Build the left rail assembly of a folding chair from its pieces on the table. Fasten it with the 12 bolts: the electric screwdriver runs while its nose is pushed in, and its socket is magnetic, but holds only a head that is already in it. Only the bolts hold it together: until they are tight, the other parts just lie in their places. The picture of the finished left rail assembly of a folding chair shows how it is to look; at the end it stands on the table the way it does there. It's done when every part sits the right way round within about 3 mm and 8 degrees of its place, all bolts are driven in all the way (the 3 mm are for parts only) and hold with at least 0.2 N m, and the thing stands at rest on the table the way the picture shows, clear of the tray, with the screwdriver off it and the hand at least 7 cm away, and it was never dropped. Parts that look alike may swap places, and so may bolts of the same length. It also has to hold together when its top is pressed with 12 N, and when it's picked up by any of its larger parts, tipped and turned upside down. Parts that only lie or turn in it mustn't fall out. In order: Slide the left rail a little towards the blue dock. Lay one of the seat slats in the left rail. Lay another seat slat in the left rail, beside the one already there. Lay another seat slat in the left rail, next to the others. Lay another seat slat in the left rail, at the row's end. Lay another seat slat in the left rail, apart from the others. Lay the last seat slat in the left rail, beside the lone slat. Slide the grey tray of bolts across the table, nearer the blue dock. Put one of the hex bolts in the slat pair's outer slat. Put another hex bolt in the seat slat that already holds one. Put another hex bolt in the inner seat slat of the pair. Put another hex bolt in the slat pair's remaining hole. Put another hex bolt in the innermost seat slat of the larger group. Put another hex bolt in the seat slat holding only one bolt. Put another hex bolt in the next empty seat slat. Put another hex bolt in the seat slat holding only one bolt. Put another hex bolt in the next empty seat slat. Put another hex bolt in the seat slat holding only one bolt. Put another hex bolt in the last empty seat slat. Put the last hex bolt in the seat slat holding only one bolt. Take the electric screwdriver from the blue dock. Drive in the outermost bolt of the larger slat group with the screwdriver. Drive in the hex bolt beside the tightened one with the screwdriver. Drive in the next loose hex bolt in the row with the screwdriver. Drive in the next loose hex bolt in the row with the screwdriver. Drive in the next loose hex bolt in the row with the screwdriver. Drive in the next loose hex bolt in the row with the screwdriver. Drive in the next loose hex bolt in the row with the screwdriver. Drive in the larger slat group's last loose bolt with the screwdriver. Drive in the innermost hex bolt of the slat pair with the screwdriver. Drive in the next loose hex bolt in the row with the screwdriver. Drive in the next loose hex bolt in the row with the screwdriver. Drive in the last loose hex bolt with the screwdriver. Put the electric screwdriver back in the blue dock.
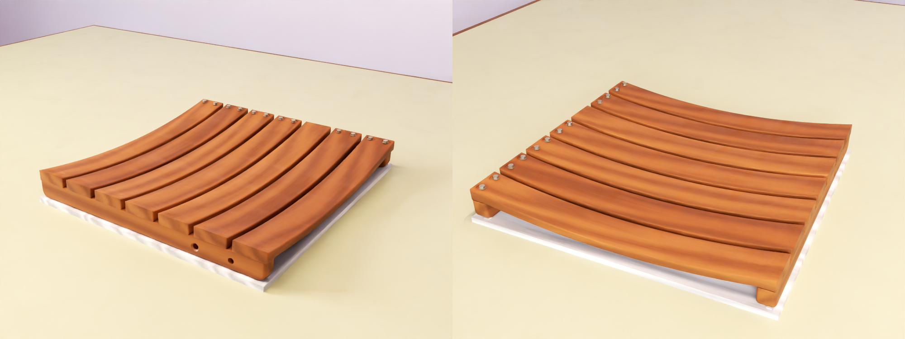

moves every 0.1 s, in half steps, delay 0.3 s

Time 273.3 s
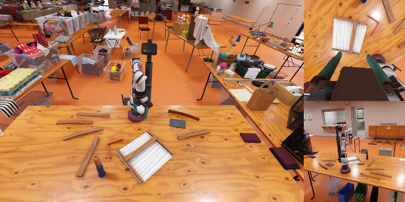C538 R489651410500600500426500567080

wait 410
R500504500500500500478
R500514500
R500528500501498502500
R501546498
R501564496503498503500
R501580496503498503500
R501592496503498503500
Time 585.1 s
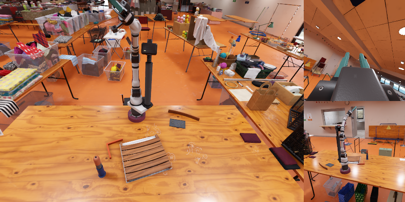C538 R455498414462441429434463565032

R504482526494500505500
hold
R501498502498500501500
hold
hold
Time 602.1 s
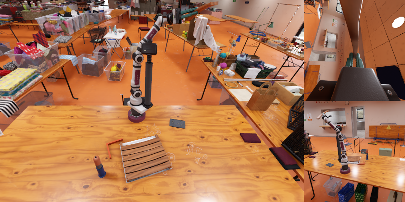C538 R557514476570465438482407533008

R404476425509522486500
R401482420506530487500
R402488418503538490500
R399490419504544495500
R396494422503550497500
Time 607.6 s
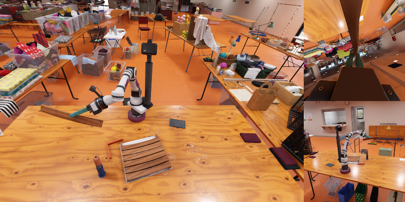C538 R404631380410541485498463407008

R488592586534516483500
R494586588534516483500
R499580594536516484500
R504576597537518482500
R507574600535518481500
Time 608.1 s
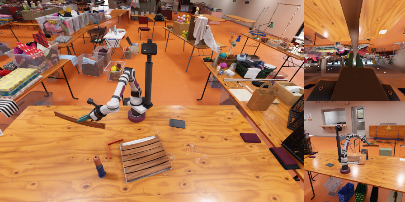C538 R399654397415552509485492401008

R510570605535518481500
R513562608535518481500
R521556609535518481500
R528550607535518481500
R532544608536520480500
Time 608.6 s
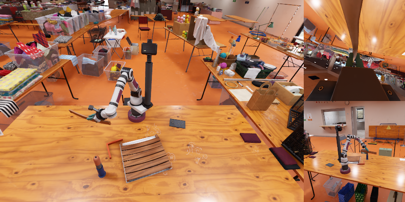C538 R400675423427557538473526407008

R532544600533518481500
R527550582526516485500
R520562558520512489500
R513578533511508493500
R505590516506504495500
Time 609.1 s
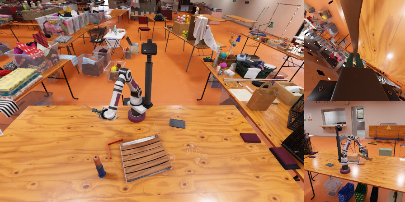C538 R407689453445550567466560427008

R503598505
R502600499
R501598498
R499592498
R499582498
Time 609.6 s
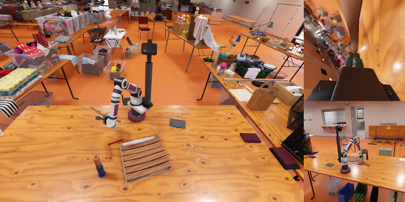C538 R410709460451546574465568435008

R501566498
R500546500
R500530500
R500516500
R500506500
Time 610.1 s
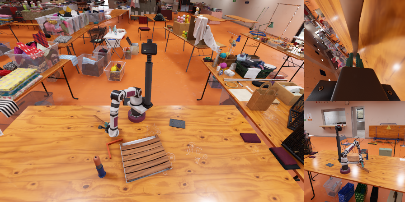C538 R410732460451546574465568435008

hold
hold
R500500500
hold
hold
hold
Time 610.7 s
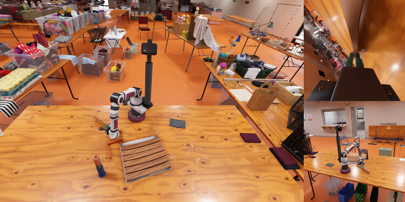C538 R409736460451547573466567434008

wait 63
R500500500500500500520
hold
hold
hold
hold
hold
hold
R498500499
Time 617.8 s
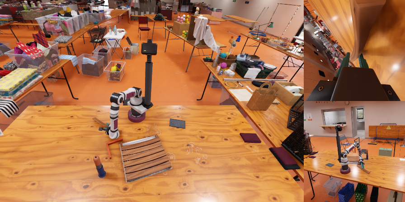C538 R409736460451547573466567434028

R497500497
R496498493
R495496488
R494492486
R492486485
R494478486497502497500
R498474487492504491528
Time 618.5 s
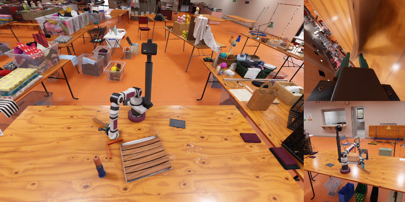C538 R409736458451547573466567434028

R505474489482510482500
R514480494475514473500
R524490497465520464500
R530500499458524460500
R533502495449526461500
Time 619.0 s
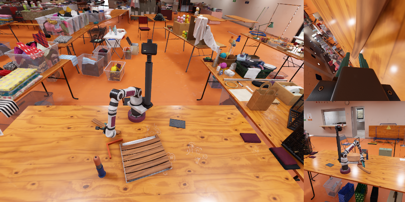C538 R408731455457555572468565431035

R535500494444526464500
R536496492442524472500
R534494492439524479500
R530492492445524489500
R523492492454522494500
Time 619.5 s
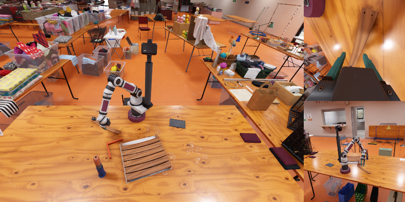C538 R416730454494588547471543415056

R518494495465516498500
R511496499477510501500
R506498500
hold
R500500500500500500500
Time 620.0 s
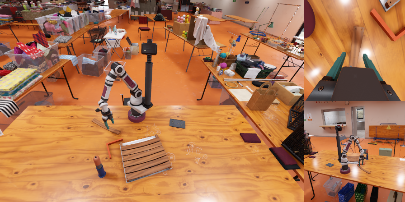C538 R423728452507600500456503410056

hold
hold
hold
hold
hold
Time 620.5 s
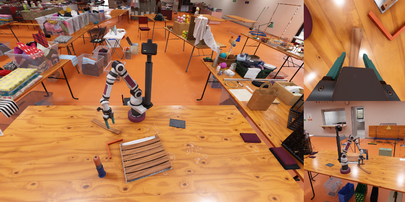C538 R424728452506600497455501411056

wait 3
R500502500
R500508500500502500500
R498516499
R498526501500502500500
R498534501500504500500
R499538502
R499538502500504500500
R499532502
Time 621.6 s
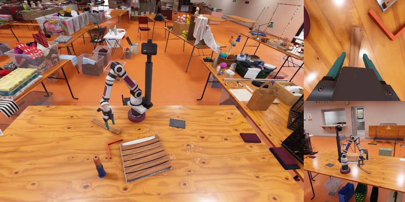C538 R423731452507600497454501411056

R500524500
R501514498
R499508498
R499504498
hold
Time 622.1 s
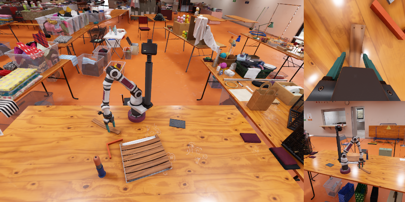C538 R423740453507600498452501412056

hold
R500500500500500500460
R500500500500500500460
R500500500500500500460
R500500500500500500460
R500500500500500500490
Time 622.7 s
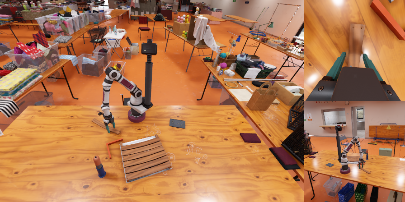C538 R423741452507600497452501412056

R500500500500500500490
R500500500500500500490
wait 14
R500496500
R500490500
R500478500
R501464496500504500500
R500456485500512500500
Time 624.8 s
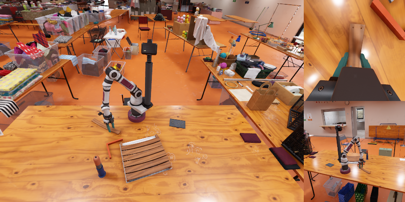C538 R423741452507600497452501412037

R499456470500524500500
R498468451500538500500
R499480435500552500500
R505490422498562499500
R513498418498568499500
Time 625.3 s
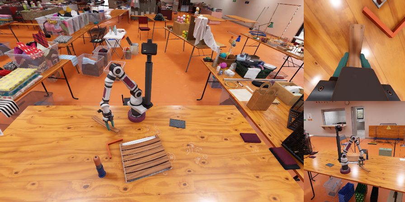C538 R423732449506600497444501417037

R525500420498570499500
R535498427498570499500
R541498433498570499500
R547500441498568499500
R553500451498566499500
